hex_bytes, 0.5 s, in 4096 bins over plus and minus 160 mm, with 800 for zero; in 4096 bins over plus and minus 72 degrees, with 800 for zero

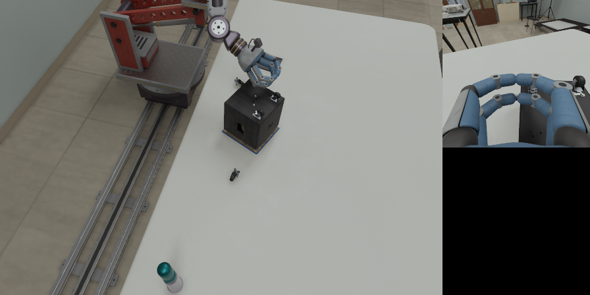R 183 784 775, 76 41 -50, -56 2 -83, 0, tips 18 -7 130, 18 7 129, -18 9 130, -18 -9 131. Base. Camera 1001, 0 84 54, 100 0 0

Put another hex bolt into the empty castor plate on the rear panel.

8679CC8C57828DC809FFA800800800800800800800800800800800800800800800
